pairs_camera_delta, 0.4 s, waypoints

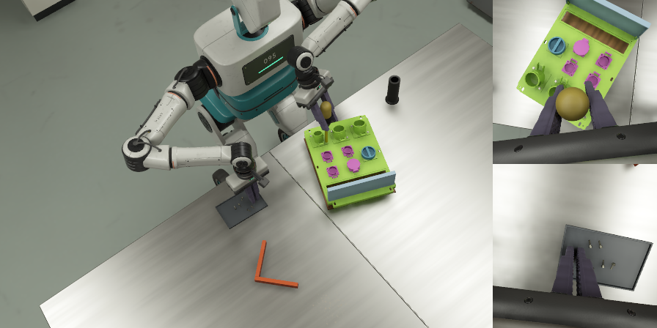R 25 111 1876, 15 53 83, -82 54 -20, 6. L 261 -133 1804, 41 66 62, -63 70 -33, 35. Base. Camera 1663, -14 -52 -85

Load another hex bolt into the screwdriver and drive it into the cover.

R: position x=+0 y=+0 z=+0 rotation rx=+0.0 ry=-0.1 rz=-0.2 grip=+15 | L: position x=+0 y=+4 z=+5 rotation rx=+0.3 ry=+0.3 rz=-0.1 grip=-11 | base forward=+0 left=+0 turn_left=+0.0
